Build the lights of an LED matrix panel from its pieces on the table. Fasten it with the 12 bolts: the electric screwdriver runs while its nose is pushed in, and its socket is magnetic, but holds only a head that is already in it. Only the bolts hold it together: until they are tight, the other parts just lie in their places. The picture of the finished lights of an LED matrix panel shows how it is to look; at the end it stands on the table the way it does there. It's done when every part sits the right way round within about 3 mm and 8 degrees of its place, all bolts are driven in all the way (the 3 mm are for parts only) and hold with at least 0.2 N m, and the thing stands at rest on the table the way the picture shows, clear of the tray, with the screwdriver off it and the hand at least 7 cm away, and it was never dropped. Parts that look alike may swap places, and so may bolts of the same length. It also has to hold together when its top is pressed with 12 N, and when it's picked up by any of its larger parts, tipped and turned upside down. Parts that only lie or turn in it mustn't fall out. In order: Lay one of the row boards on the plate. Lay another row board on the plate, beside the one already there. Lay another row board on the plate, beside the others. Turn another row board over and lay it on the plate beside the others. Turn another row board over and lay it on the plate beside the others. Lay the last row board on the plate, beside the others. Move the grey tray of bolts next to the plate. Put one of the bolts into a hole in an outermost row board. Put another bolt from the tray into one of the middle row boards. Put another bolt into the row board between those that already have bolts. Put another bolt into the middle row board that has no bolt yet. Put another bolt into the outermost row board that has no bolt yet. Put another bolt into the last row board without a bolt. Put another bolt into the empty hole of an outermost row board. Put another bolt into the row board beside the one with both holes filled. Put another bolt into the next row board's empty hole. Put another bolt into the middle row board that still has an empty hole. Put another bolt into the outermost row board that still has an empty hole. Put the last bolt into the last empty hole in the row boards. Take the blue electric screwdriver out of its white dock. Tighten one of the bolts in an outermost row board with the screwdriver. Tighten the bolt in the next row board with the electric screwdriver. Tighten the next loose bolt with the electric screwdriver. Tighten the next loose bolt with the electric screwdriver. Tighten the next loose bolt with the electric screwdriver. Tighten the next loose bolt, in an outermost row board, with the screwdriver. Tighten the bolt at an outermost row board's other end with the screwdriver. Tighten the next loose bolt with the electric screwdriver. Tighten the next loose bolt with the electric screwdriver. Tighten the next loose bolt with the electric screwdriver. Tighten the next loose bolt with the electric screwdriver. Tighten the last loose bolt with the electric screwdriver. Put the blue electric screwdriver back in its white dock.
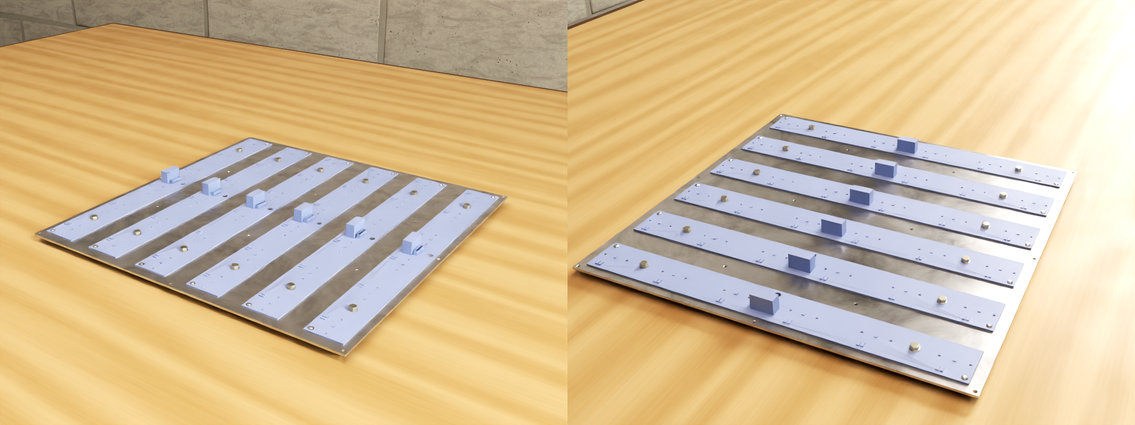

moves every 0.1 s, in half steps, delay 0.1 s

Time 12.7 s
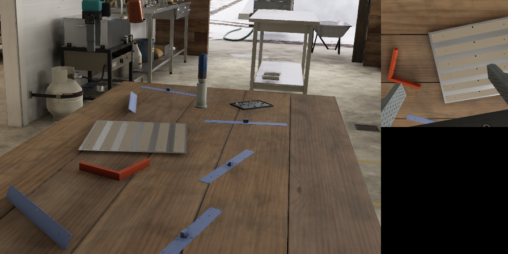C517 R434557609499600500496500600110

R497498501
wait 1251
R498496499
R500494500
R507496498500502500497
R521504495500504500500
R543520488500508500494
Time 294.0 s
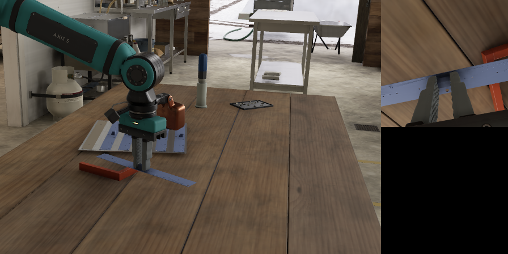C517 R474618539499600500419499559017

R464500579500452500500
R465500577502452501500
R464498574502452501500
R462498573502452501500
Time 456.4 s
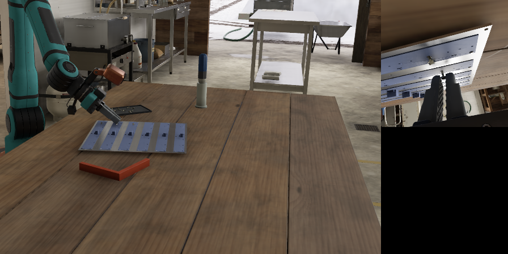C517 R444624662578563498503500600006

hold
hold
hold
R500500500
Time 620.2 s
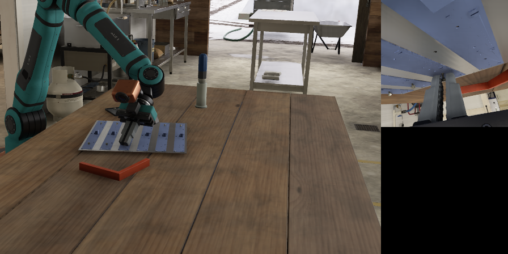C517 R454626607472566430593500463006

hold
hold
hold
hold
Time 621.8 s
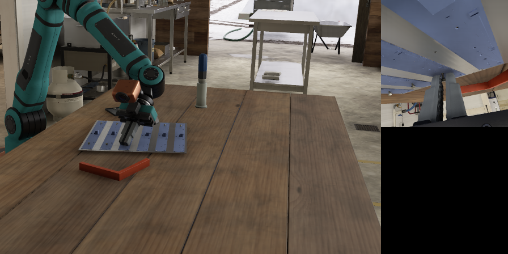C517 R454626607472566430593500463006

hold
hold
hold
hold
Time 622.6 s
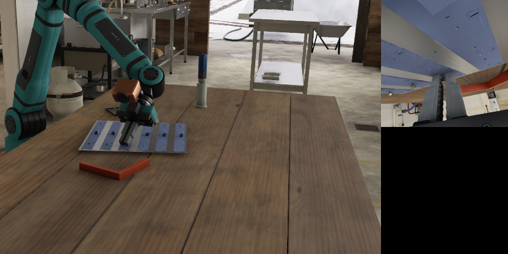C517 R454626607472566430593500463006

hold
hold
hold
hold
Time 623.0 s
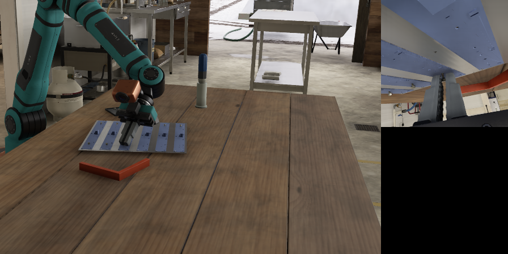C517 R454626607472566430593500463006

hold
hold
hold
hold
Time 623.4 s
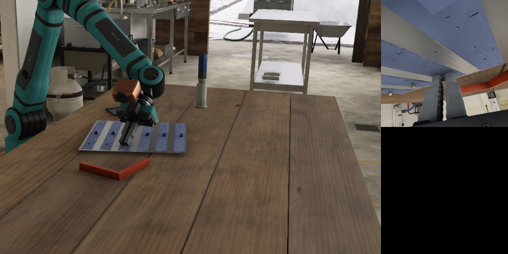C517 R454626607472566430593500463006

hold
hold
hold
hold
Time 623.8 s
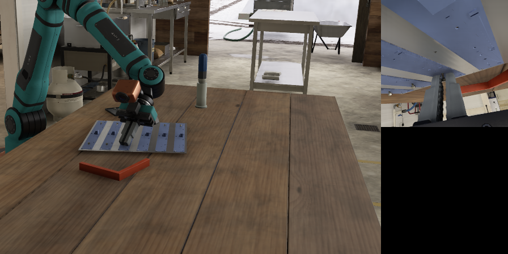C517 R454626607472566430593500463006

hold
hold
hold
hold
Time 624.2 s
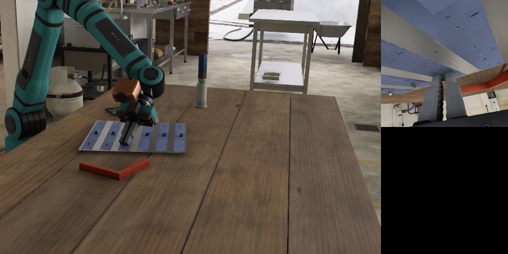C517 R454626607472566430593500463006

hold
hold
hold
hold
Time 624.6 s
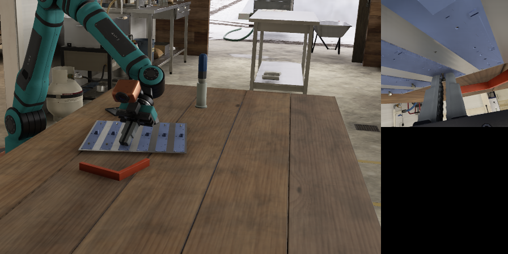C517 R454626607472566430593500463006

hold
hold
hold
hold
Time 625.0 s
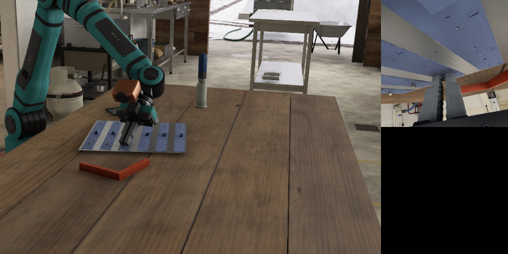C517 R454626607472566430593500463006

hold
hold
hold
hold
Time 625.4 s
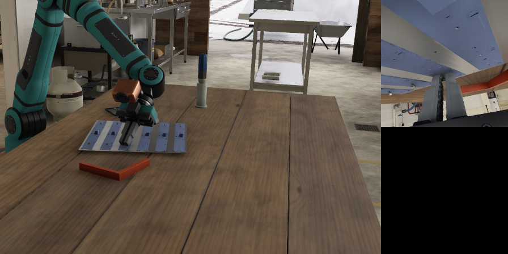C517 R454626607472566430593500463006

hold
hold
hold
hold
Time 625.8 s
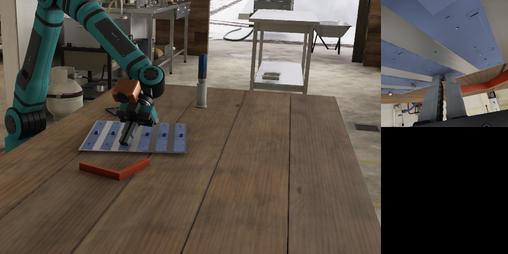C517 R454626607472566430593500463006

hold
hold
hold
hold
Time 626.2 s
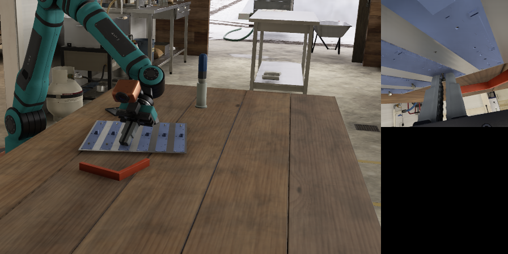C517 R454626607472566430593500463006

hold
hold
hold
hold
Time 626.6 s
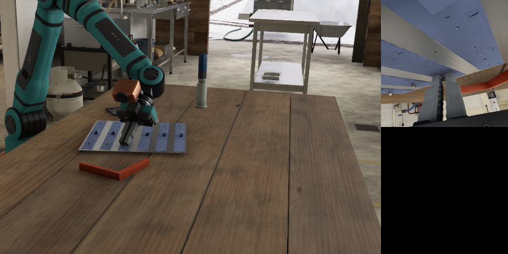C517 R454626607472566430593500463006

hold
hold
hold
hold
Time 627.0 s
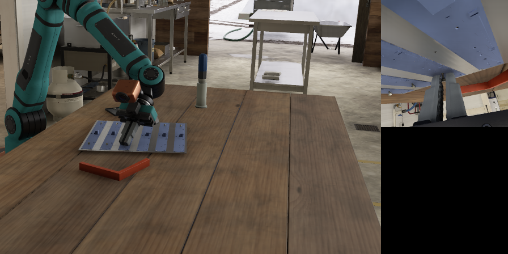C517 R454626607472566430593500463006

hold
hold
hold
hold
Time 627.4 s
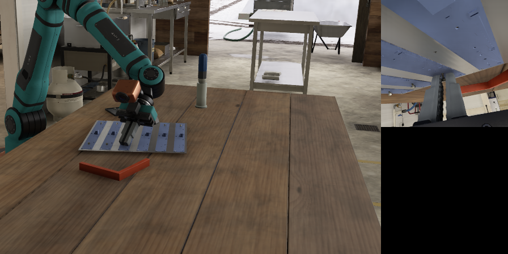C517 R454626607472566430593500463006

hold
hold
hold
hold
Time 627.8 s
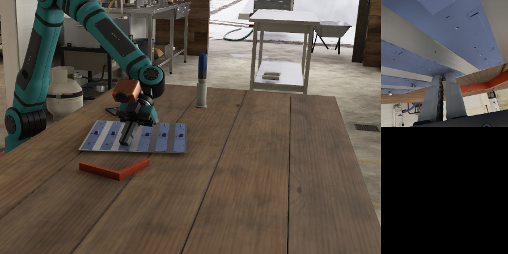C517 R454626607472566430593500463006

hold
hold
hold
hold
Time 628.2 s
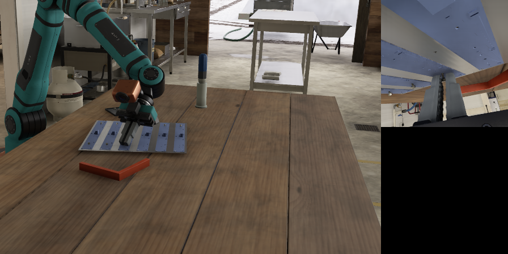C517 R454626607472566430593500463006

hold
R497502501500500500514
R497500501500500500505
R497494501
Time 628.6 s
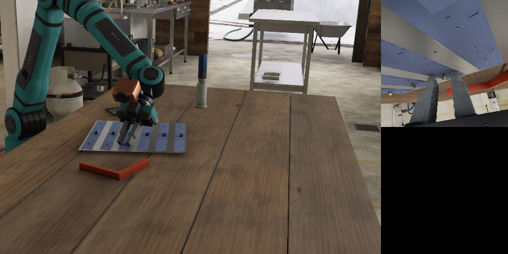C517 R454626607472566430593500463020

R499474502
R499452504503498499500
R498444512503494499500
R494452521505488498500
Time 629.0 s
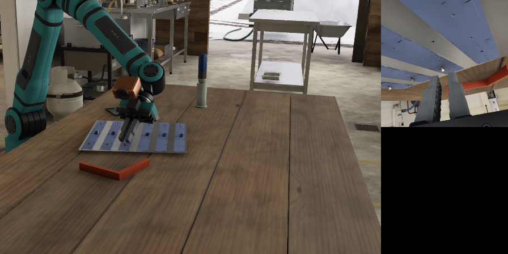C517 R454622607472566430593501463011

R492472540508478495500
R490488556513468494500
R489496570515460493500
R492498580517454494500
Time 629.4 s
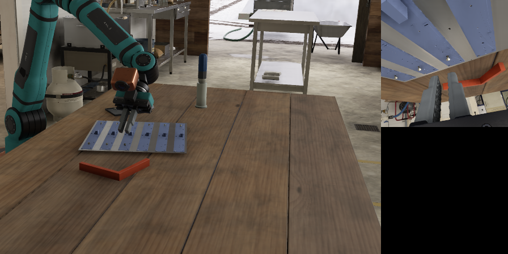C517 R453618613482570431597500475011

R492498585519452494500
R491498588519452494500
R489500592521452495500
R490502595520452497500
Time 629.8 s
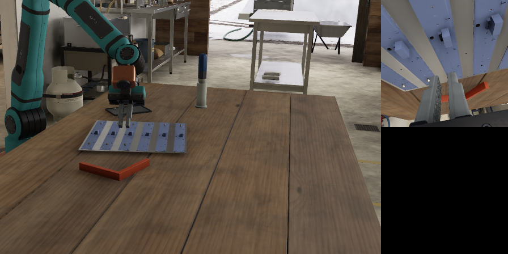C517 R452618626502577437600499501011

R490500595522452499500
R490500595522452499500
R487498593521452501500
R485498593521452501500
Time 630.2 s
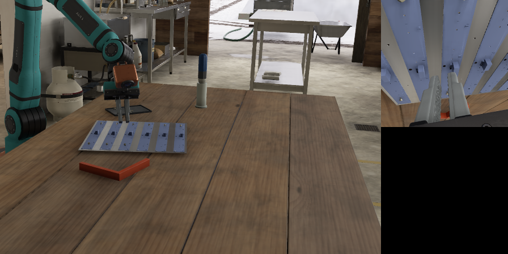C517 R451619639516583447597497524011

R482498594520452503500
R482498594521452506500
R482500596521452506500
R482500596521452508500
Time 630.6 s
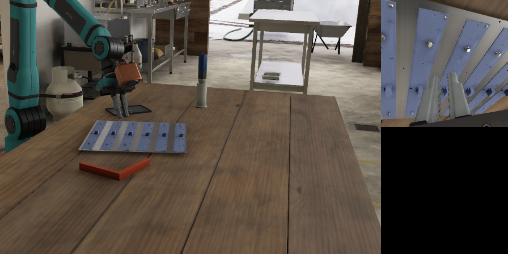C517 R448619654526589462587495548011

R481500597520452510500
R482498596520452510500
R482496596519452511500
R480498593519452513500
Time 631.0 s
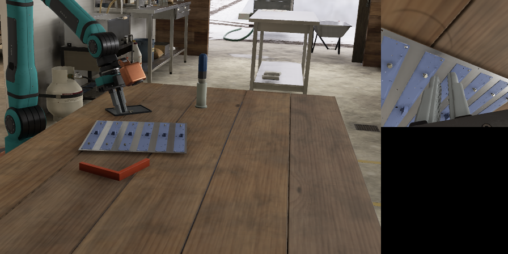C517 R445619671529594481570493571011

R480500595517454513500
R478500594516454514500
R476500593515454516500
R475500591515452516500
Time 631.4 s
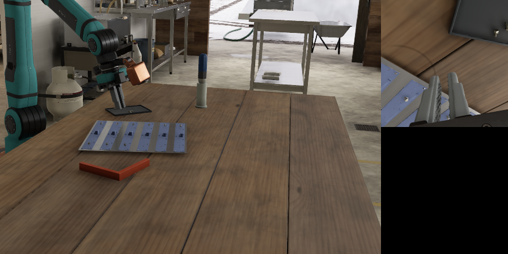C517 R442619684526596494552491585011

R475502591513452518500
R475502591513454518500
R475502591510454519500
R475500589510454519500
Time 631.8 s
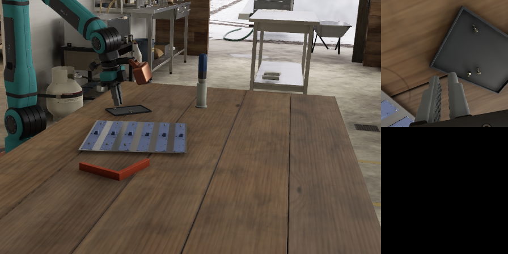C517 R438620698517598507529489595011

R476500583508456520500
R477504573506462517500
R482514553506472513500
R489524534503482510500
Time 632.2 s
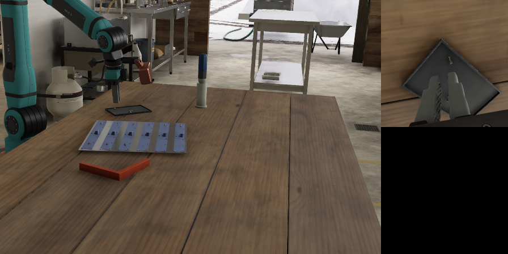C517 R434621713503599513505486599011

R496526518
R497520509501496503500
R498510506
hold
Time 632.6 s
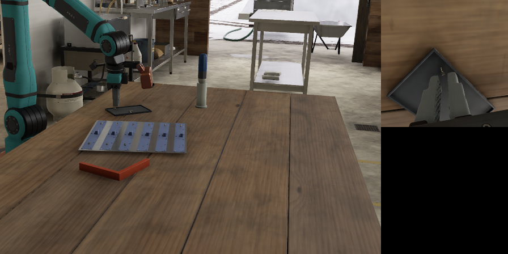C517 R433625716499599514499486599011

R499500502
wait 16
R500500500500498500500
R502500501500496500500
R502502501500494500500
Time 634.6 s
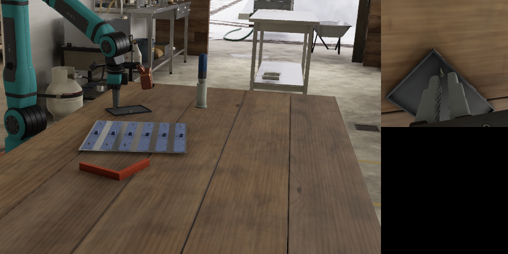C517 R433625716499599515499485599011

R502506501
R499508502
R499510502
R497512501
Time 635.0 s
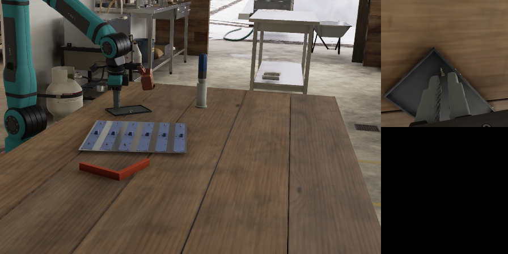C517 R434626716499599515497485599011

R497510501
R497508503
hold
hold
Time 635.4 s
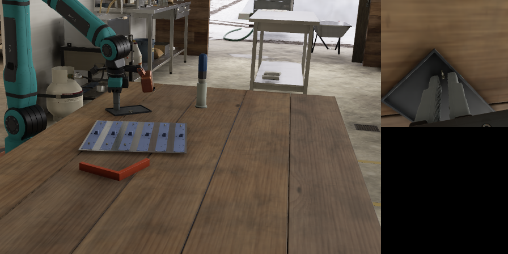C517 R434628716499599515497485599011

R499500502500500500489
hold
hold
hold
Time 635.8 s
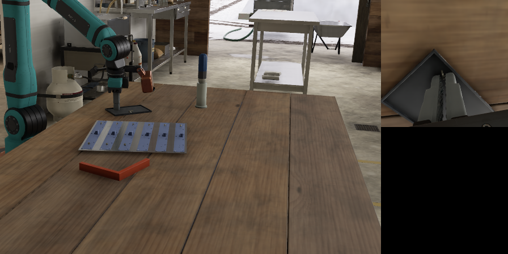C517 R434628716499599515497485599006

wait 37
R497498501
R497490501
R497478501
R500454500
R501432498
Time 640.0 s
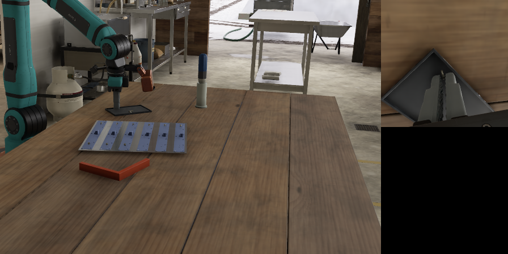C517 R434627716499599515497485599006

R507434486500500496500
R512450468499500491500
R521474437497502484500
R532488407495504479500
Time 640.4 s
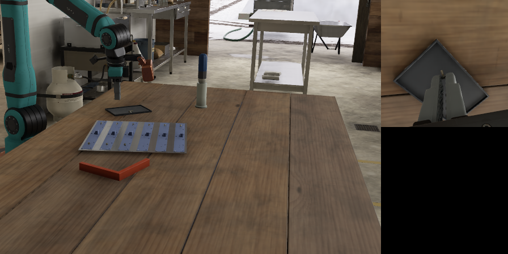C517 R435617713502599515496485599006

R539494384495506473500
R543492373494506470500
R544494371495508468500
R544496371493508467500
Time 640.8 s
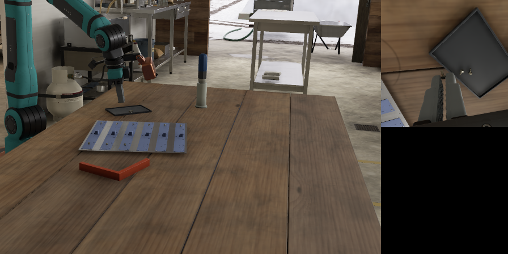C517 R442616695516598513497488599006

R542500370493508467500
R541500368493508467500
R540500363492508469500
R543500360490508469500
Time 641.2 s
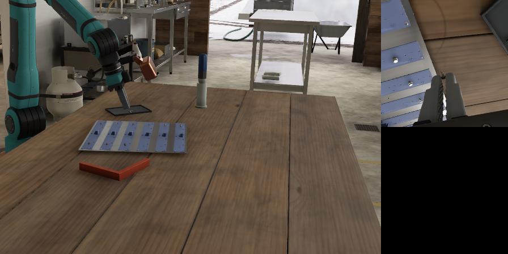C517 R449617674534594509500490600006

R545502361490508469500
R547500362491508467500
R545500363493510467500
R542494364493510467500
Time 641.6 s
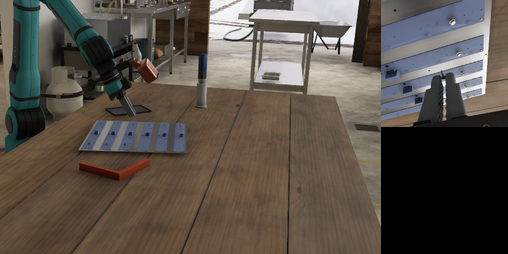C517 R457617652550587504502494600006

R542494364493510467500
R544494365491510467500
R546496366490510469500
R546498372490510469500
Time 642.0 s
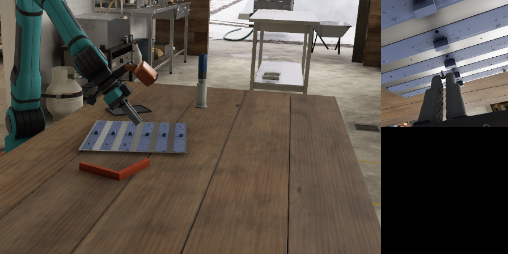C517 R464617630564577498507497600006

R537502388493508474500
R529510411493508478500
R518520440495506485500
R509530469497504490500
